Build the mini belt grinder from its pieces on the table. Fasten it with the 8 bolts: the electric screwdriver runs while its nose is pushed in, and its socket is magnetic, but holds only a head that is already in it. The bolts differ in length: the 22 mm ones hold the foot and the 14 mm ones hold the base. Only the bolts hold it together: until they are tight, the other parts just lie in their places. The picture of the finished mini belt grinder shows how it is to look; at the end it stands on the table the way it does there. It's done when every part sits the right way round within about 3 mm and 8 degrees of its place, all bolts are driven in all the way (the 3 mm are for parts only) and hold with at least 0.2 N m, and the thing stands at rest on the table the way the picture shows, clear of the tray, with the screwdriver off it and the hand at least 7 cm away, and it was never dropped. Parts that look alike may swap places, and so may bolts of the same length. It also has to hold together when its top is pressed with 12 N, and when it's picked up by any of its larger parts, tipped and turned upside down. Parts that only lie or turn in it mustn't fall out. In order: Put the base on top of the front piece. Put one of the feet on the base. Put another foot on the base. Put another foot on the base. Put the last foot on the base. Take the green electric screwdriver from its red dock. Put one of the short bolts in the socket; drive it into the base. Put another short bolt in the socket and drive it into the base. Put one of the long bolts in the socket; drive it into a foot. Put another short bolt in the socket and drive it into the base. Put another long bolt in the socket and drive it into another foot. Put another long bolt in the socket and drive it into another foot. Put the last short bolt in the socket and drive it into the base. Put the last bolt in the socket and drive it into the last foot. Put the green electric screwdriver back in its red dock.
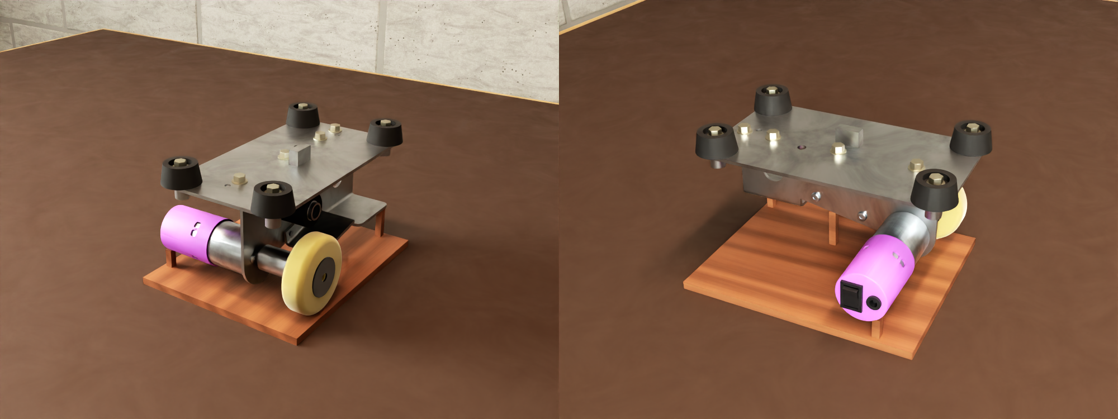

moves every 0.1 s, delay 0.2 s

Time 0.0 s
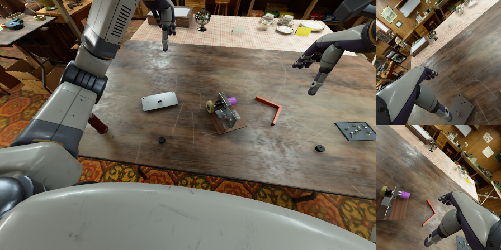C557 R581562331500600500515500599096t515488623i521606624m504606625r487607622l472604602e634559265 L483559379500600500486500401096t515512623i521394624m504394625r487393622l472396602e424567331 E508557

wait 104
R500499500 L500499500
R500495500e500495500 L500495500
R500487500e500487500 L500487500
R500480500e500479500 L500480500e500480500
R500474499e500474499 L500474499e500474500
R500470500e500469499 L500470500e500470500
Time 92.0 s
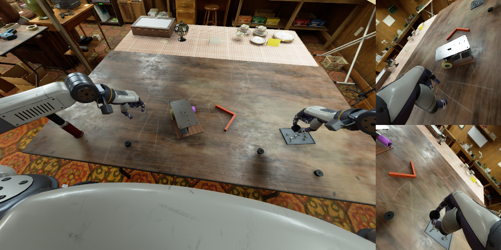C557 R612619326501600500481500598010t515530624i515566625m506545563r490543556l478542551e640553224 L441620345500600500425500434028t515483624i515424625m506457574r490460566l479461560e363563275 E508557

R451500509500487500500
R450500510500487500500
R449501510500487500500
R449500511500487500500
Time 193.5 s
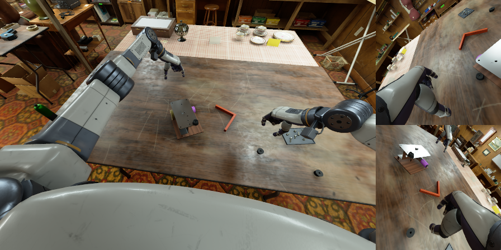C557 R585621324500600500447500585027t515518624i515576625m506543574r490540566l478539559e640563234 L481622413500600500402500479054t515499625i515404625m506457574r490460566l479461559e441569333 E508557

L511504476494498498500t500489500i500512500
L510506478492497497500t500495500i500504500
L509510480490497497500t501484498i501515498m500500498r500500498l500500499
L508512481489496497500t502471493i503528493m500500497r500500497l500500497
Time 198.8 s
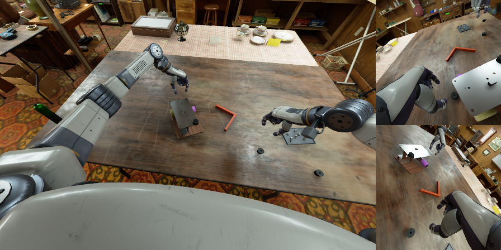C557 R585620324500600500447500585027t515518624i515576625m506543574r490540566l478539559e640563234 L490629391508596473405500469027t515483624i515424626m506457574r490460566l479461560e428584327 E508557

L503524494
L503526493
L503526492
L503526492
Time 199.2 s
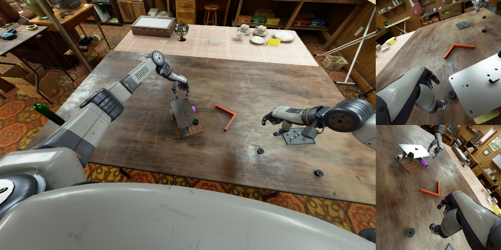C557 R585620324500600500447500585027t515518624i515576625m506543574r490540566l478539559e640563234 L491638389508596472405499469027t515483624i515424626m506457574r490460566l479461560e429587326 E508557

L503525491e500509494
L503523492500500499500
L502520493
L501517495
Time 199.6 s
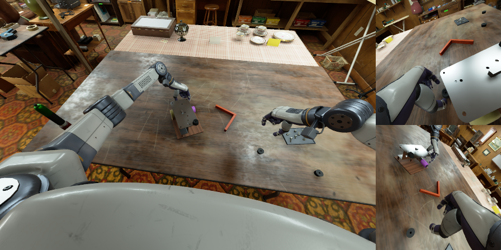C557 R585621324500600500447500585027t515518624i515576625m506543574r490540566l478539559e640563234 L493649386508596472405500469027t515483624i515424626m506457574r490460566l479461560e429593323 E508557

L501512496
L501508498
L500503499
hold
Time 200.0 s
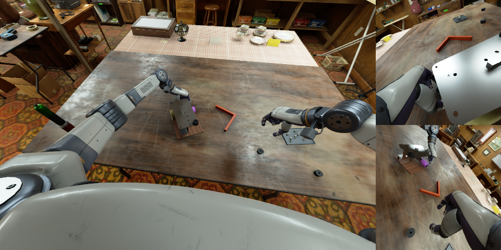C557 R585621324500600500447500585027t515518624i515576625m506543574r490540566l478539559e640563234 L493655384509596472405500469027t515483624i515424626m506457574r490460566l479461560e430596321 E508557

Lt500499500i500501500
Lt500494500i500506499m500500499r500500499l500500499
Lt501488499i501512498m500500497r500500497l500500497
Lt501482497i501517497l501500497
Lt501487498i501511498m500500497r500500497
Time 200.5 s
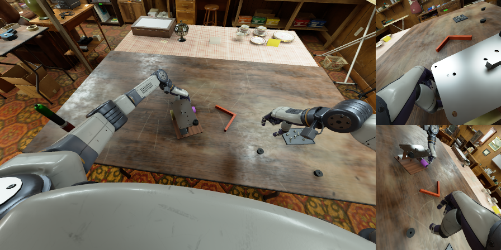C557 R585621324500600500447500585027t515518624i515576625m506543574r490540566l478539559e640563234 L493655384509596472405500469024t515481624i515427625m506457574r490460566l479461559e430596321 E508557

Lt500489498i501510498m500500497r500500497l501499497
Lt500488497i501510497m500500497
Lt500486497i501512497m500500497r500500497
Lt501485496i502513497m500500497r500500497l500500498
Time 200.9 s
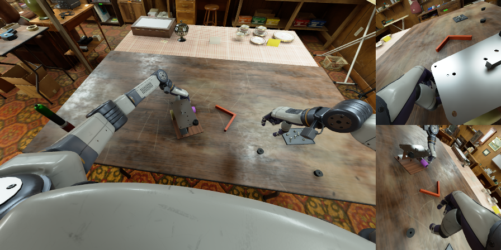C557 R585621324500600500447500585027t515518624i515576625m506543574r490540566l478539559e640563234 L493655384509596472405500469011t516472624i516435624m506457569r490460562l480461556e430596321 E508557

Lm500500497l500500498
Lm500500497r500499497l500500498
Ll500499498
Li501513496m500499498
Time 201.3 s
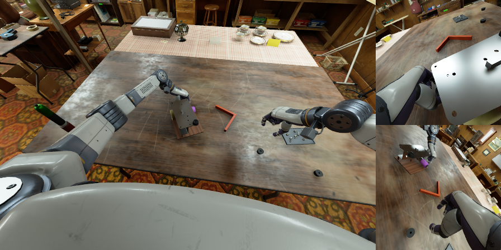C557 R585621324500600500447500585027t515518624i515576625m506543574r490540566l478539559e640563234 L493655384509596472405500469011t516472624i516436625m506457566r490460559l479460553e430596321 E508557

Lr500499499
Ll499499499
Lm500499499r499499499
Lr499499499
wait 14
Li502514496
hold
hold
hold
hold
hold
hold
hold
hold
Lt500486496
hold
hold
hold
hold
hold
hold
L500499500
L500496501
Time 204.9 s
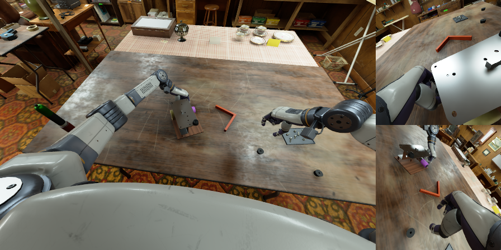C557 R585621324500600500447500585027t515518624i515576625m506543574r490540566l478539559e640563234 L493655384509596472405500469012t515472624i516436625m506455563r489457556l478458551e429596321 E508557

L500493503t501486496
L499489505
L498484506
L497478508
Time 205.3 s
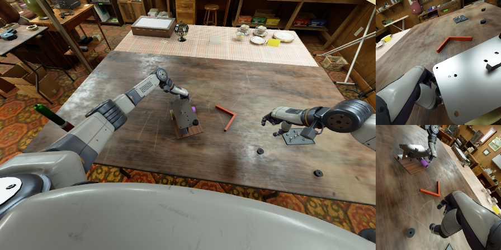C557 R585621324500600500447500585027t515518624i515576625m506543574r490540566l478539559e640563234 L493653384509596472405500469011t515472624i516436625m506455563r489457556l478458551e429596321 E508557

L497471510t502486496
L496467511
L496465510500499500500
L496466509500497500500
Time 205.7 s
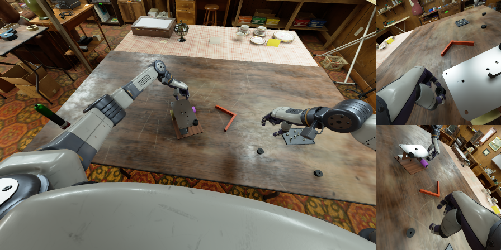C557 R585621324500600500447500585027t515518624i515576625m506543574r490540566l478539559e640563234 L492644388509596472405500469011t515472624i516436625m506455563r489457556l478458551e429592324 E508557

L496466509500495500500e492484506
L493469506499492500500
L489478497499488501500
L483487489500484500500
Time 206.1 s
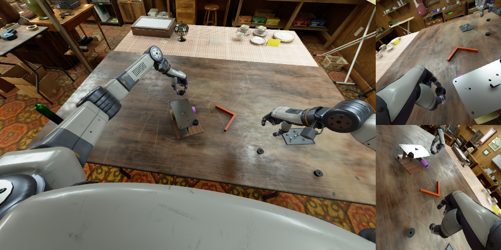C557 R585621324500600500447500585027t515518624i515576625m506543574r490540566l478539559e640563234 L490629392510596473407500464011t515472624i516436625m506455563r489457556l478458551e427586326 E508557

L480495483500481500500
L479499482500481500500
L480501481500481500500
L480501481500481499500
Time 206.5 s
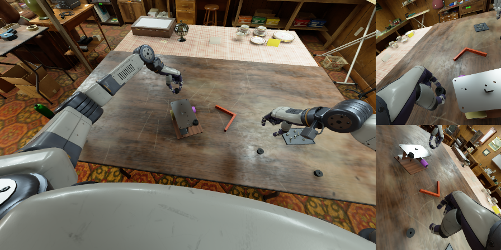C557 R585621324500600500447500585027t515518624i515576625m506543574r490540566l478539559e640563234 L484625387516596476417499444011t515472624i516436625m506455563r489457556l478458551e412586321 E508557

L481501481500482499500e464498476
L484502483499484500500i502514495
L490505485499486500500
L496507489500488500500
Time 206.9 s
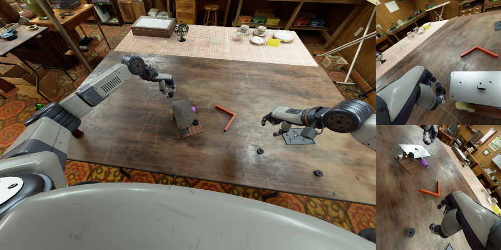C557 R585621324500600500447500585027t515518624i515576625m506543574r490540566l478539559e640563234 L476625380522596481435500424011t515472624i516436625m506455563r489457556l478458551e396588311 E508557

L500508492500491500500
L502507495500494500500
hold
L501501499500499500500
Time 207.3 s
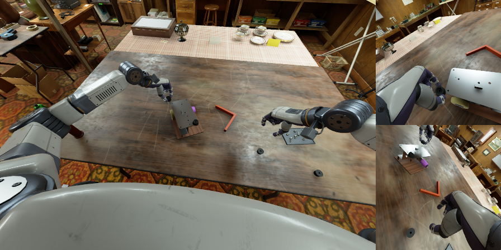C557 R585621324500600500447500585027t515518624i515576625m506543574r490540566l478539559e640563234 L474628376525596485447500415011t515472624i516436624m506455563r489457556l478458551e390588306 E508557

L500500500
hold
hold
hold
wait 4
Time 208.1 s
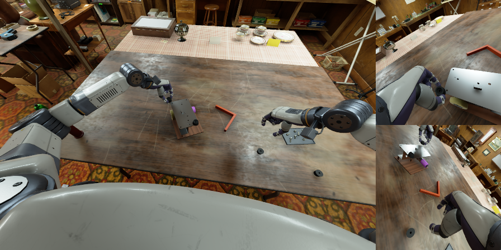C557 R585621324500600500447500585027t515518624i515576625m506543574r490540566l478539559e640563234 L475628375525596485449500414011t515472624i516436624m506455563r489457556l478458551e390588305 E508557

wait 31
L502501499
L505501498500499500500
L507502497
L508502496
L508503496
L506503497
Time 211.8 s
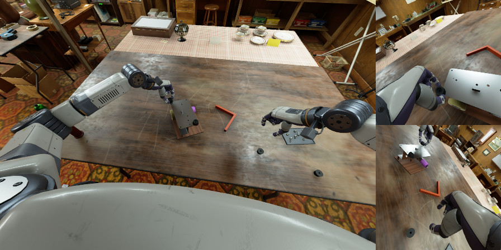C557 R585621324500600500447500585027t515518624i515576625m506543574r490540566l478539559e640563234 L477629375525596485450500414011t515472624i516436624m506455563r489457556l478458551e390589305 E508557

L503503499
L501504500
hold
L499503500
